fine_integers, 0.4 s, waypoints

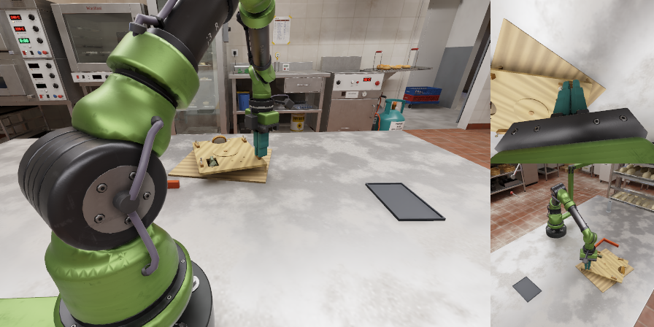R 450 -186 58, 1 0 -100, -83 -56 0, 6. Camera -174 -122 314, 90 -2 -43, -3 -100 -1
44973,-18553,5826,-27687,14793,-91,607

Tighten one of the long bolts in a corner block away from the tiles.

45001,-18529,5828,-28279,13667,-76,521
